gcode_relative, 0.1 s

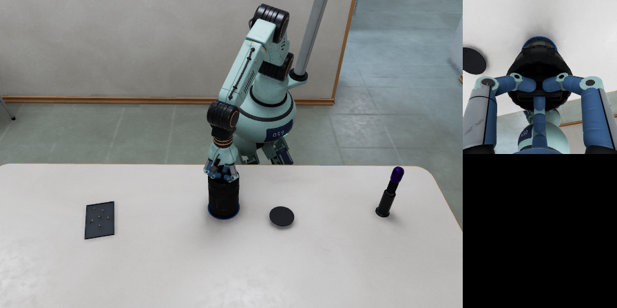R 293 -456 157, 0 0 -100, -98 -17 0, 13, tips 0 -15 131, 12 6 131, -13 7 132. Base. Camera 1106 -959 1109, -62 41 -66, 54 84 1

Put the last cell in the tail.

G91 G1 X0.0 Y0.0 Z0.0 A0.0 B0.0 C0.0 S0.0
